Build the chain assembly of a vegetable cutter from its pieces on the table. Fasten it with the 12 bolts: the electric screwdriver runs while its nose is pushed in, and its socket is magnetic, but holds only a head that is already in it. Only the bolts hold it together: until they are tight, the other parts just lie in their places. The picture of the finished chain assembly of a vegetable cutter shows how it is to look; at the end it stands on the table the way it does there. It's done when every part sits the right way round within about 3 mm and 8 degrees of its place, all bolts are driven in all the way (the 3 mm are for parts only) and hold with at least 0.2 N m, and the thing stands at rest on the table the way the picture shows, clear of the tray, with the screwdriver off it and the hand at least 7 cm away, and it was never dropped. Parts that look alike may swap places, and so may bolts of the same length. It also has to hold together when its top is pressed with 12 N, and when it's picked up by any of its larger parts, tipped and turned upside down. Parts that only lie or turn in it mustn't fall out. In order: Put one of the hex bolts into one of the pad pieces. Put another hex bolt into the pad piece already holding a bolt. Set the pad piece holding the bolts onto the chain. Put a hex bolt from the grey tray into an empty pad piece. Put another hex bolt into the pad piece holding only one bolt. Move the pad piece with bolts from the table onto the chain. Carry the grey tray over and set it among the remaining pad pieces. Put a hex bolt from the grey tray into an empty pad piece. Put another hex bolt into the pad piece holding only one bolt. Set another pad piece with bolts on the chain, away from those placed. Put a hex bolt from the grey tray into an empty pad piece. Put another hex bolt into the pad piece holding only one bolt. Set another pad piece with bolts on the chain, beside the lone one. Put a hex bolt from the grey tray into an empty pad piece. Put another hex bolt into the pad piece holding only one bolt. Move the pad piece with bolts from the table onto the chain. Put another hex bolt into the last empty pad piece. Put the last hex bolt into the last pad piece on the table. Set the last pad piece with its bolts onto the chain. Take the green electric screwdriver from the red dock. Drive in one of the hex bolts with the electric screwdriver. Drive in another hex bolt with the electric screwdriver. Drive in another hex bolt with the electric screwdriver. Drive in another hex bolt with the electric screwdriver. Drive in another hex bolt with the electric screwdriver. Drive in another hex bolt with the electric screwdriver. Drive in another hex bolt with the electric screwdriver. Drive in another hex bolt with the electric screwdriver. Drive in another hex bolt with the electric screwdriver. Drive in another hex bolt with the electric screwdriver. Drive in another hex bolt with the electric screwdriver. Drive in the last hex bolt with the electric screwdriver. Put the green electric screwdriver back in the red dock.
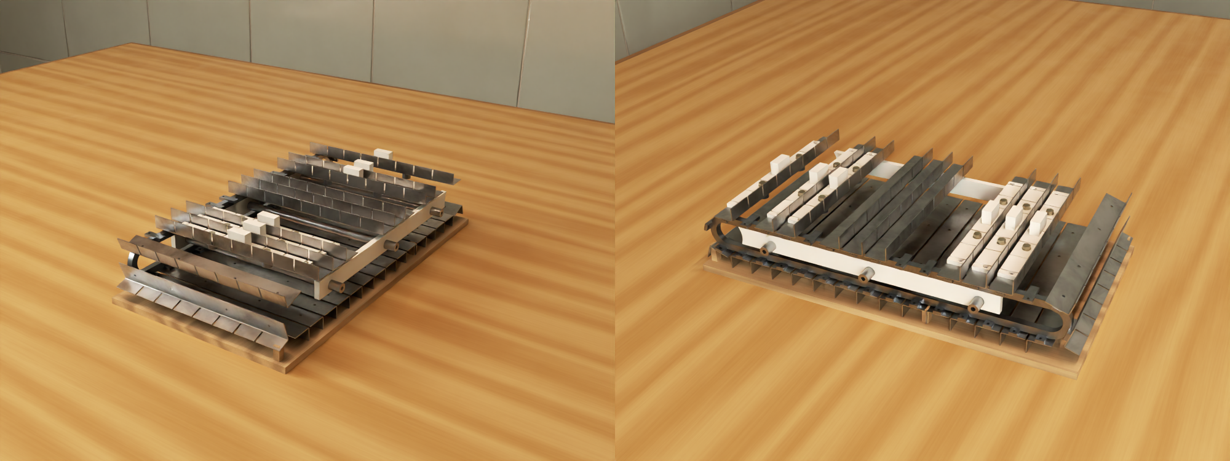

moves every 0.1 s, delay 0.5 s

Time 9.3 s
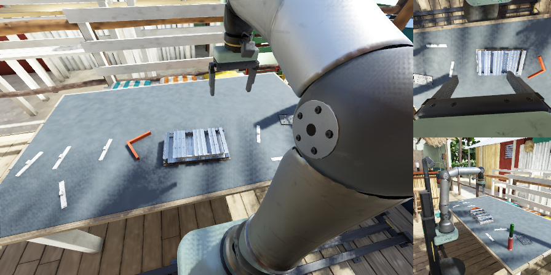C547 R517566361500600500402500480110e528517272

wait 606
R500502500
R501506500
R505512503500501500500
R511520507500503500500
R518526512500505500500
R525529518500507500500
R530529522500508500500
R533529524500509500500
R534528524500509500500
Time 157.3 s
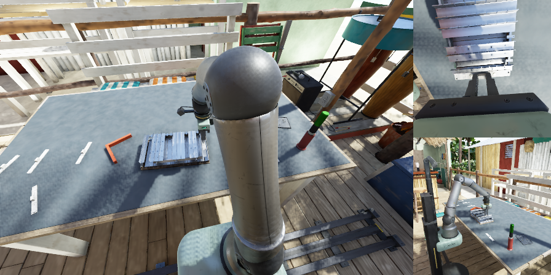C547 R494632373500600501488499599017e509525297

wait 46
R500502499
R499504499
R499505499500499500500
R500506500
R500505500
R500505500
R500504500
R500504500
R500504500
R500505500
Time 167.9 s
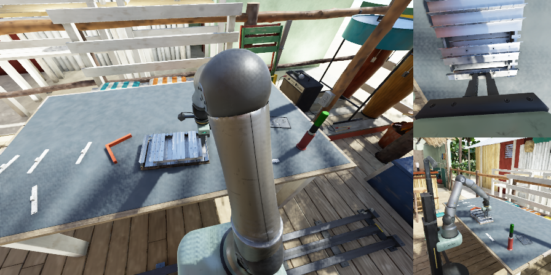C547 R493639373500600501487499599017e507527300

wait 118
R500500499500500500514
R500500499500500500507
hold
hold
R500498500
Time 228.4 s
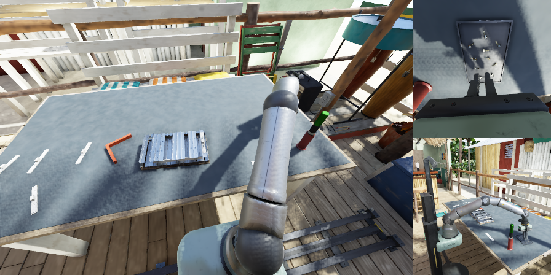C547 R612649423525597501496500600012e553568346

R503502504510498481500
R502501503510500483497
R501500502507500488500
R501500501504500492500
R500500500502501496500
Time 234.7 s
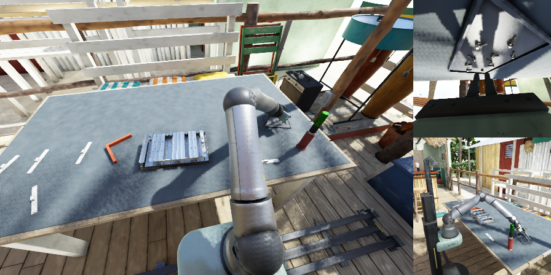C547 R616650429567564537451500587011e523567349

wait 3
R500500500500500500503
hold
R500500500500500500497
hold
hold
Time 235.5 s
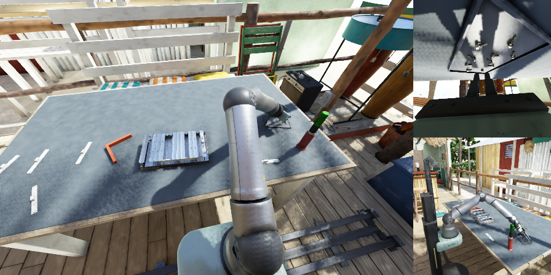C547 R616650429567564537451500587011e523567349

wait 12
R500502501
R499504501
R499505500
R500504500
R500504500
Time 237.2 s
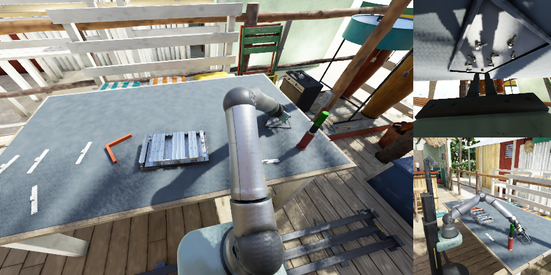C547 R616650429567564537451500587011e523567349

R500503500
R500502500
hold
hold
hold
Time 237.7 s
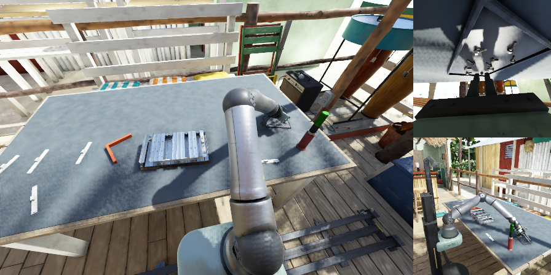C547 R616652429567564537452500587011e522569350

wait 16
R500502500500500500497
hold
R500502500500500501497
hold
hold
hold
hold
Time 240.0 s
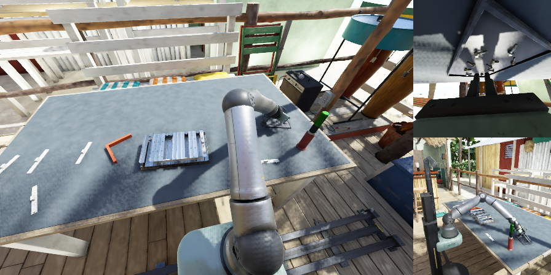C547 R616652429568563538451500587007e522569350

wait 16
R499501500
R499497500
R499492499499500501500
R498487496497500505500
R496486492494500510500
R491488486491500516500
R486491483489500520500
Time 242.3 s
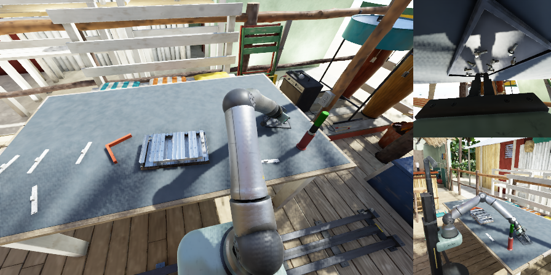C547 R615652429567564538451500587006e522569350

R485492481488500523500
R483495479487498523500
R481496475488494520500
R479497472490489517500
R478499469491486514500
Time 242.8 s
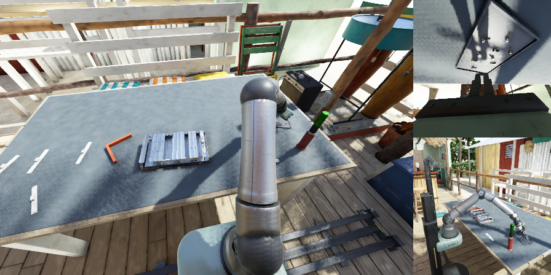C547 R612646424554579530452500588006e534557343

R477500468491484511500
R475500469492482509500
R476501469492482508500
R477502468492482507500e506489484
R477502468491482506500
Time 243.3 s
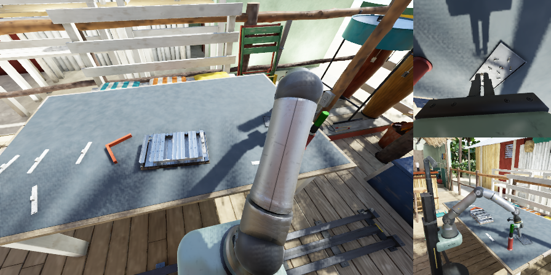C547 R601644409517598513439500579006e553546330

R478501467491482505500
R478501468491481505500
R478501468491481505500
R477501469491482504500
R476501469490482502500
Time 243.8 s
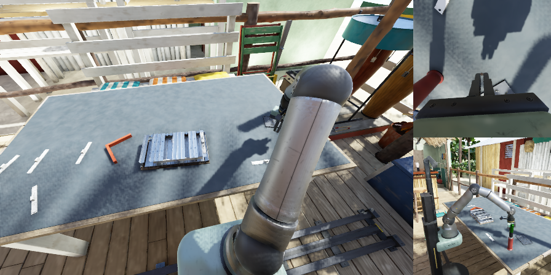C547 R589644394502600503418500557006e555540322

R476501469490482502500
R477502468489482502500
R478502467488483501500
R479503471487485500500
R482504475487488499500
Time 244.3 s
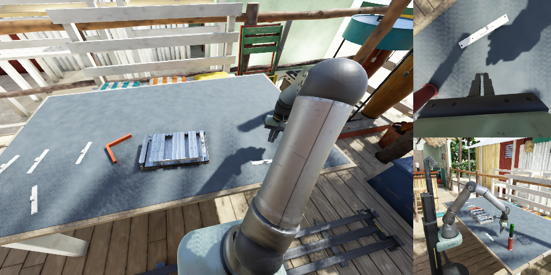C547 R577644376496599486403500525006e554535315

R487507482488492499500
R491510488490496499500
R496511495
R499509499
hold
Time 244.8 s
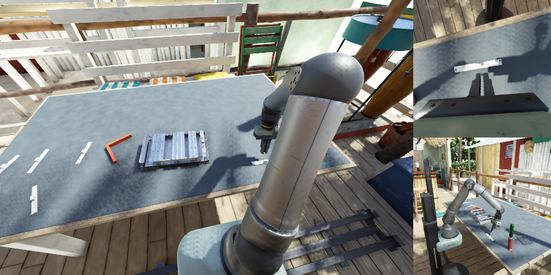C547 R565646359503593464400500493006e548532313

R500501500
hold
hold
hold
hold
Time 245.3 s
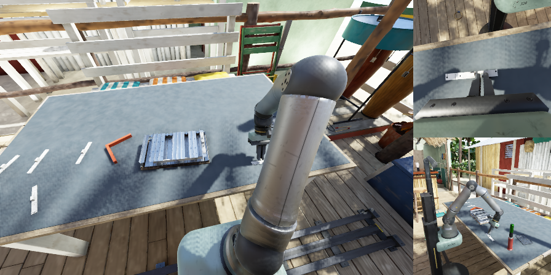C547 R561650354506589454401500487006e547535318

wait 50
R500501500
R500503500
R500505499
R500505499
R500505500
R500504501
hold
R500501500
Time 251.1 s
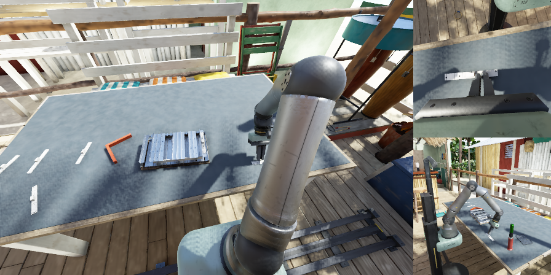C547 R561652354506589454401500487006e547535318

R500501500
R499501500
hold
R500500499
R501500498
hold
R501501500
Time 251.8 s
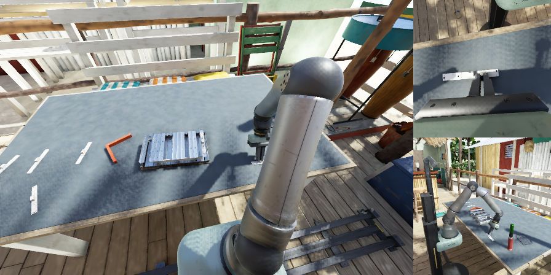C547 R561653354506589454401500487006e547536319

R501501501
R501501502
hold
R498500501
R497500500
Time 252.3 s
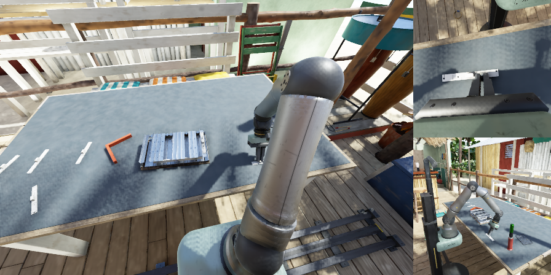C547 R561653354506589454401500487006e547536319

hold
R500501499
R501501498
hold
hold
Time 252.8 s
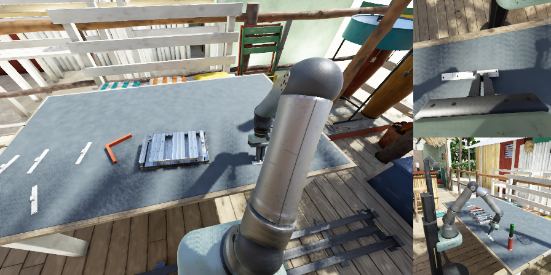C547 R561654354506589454401500487006e547536320

hold
hold
hold
hold
hold
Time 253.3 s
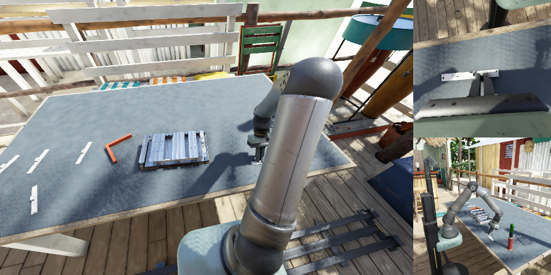C547 R561654354506589454401500487006e547536319

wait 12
R500501500499500500504
hold
R500501500500500500500
hold
R500499500
R500495500
R500490500
R501485501501500500500
R503481503503500500500
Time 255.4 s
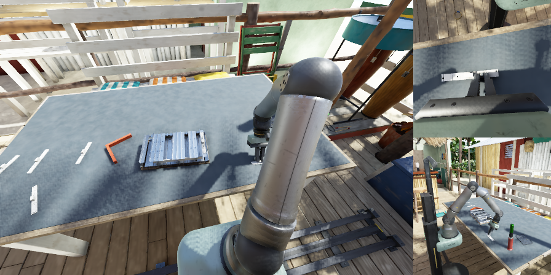C547 R561654354506589454401500487010e547536320

R506478508507501501500
R511478516511503501500
R518483525514505501500
R522488531515507501500
R524491533514508501500
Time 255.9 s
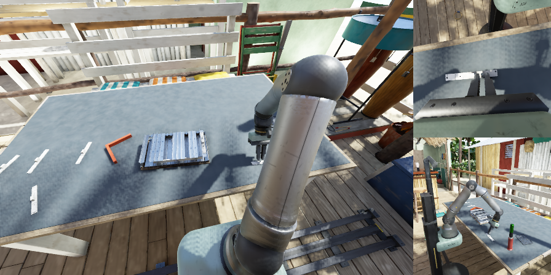C547 R562648354506589456401500487010e546533315

R524493533513508501500
R525495534513509500500
R526496535513509499500
R525497537512509499500e514508507
R526498537512509498500
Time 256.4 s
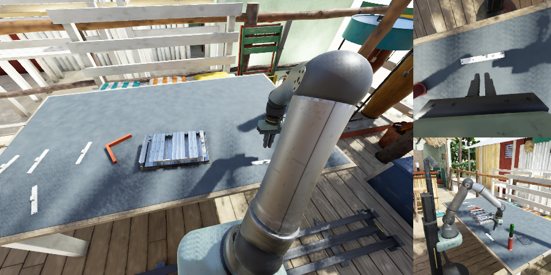C547 R571639368501598479400500498010e549530310

R526499537513509498500
R525499536513509497500
R526500535514509497500
R524501534515508496500
R523502532517507495500
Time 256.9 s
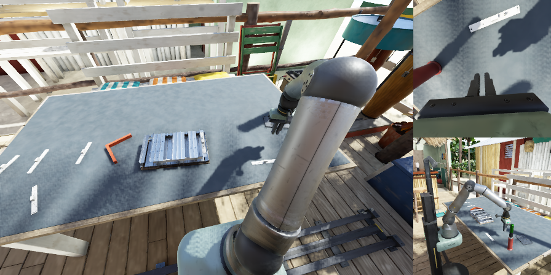C547 R584637386500600500401500514010e554533312

R520504529520505494500
R517507522524502492500
R513509518525500491500
R512513516525500491500
R510519515522500492500
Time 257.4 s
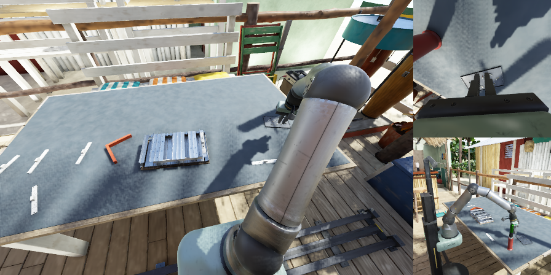C547 R599637407509596528405500531010e560539318

R507522511517500494500
R503521507511500496500
R501516502506500498500
R499510500
R500505500
